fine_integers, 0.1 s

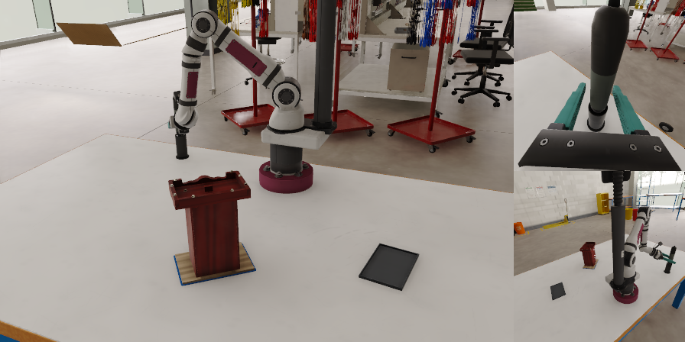R -73 -430 118, -70 -59 -40, -64 77 0, 52. Camera 1274 463 649, -83 -37 -41, -40 92 -2
-7274,-43041,11768,6872,-18930,4546,5158

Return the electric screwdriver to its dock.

-6334,-42267,11770,6879,-18948,4553,5158
